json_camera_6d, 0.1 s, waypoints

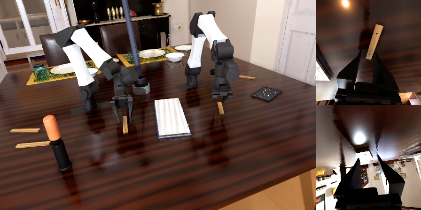R -149 72 1029, 15 93 -35, 99 -13 10, 47. L 284 -20 1069, 8 90 44, 99 -3 -11, 35. Camera 542, -7 -88 -46
{"right": {"position": [-0.149, 0.072, 1.029], "rotation": [-0.050, 0.358, 0.932, 0.987, -0.126, 0.101], "gripper": 0.047}, "left": {"position": [0.284, -0.020, 1.069], "rotation": [0.084, -0.441, 0.893, 0.994, -0.031, -0.108], "gripper": 0.035}}

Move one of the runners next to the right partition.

{"right": {"position": [-0.149, 0.072, 1.029], "rotation": [-0.050, 0.358, 0.932, 0.987, -0.126, 0.101], "gripper": 0.047}, "left": {"position": [0.290, -0.018, 1.076], "rotation": [0.060, -0.422, 0.905, 0.995, -0.046, -0.088], "gripper": 0.035}}
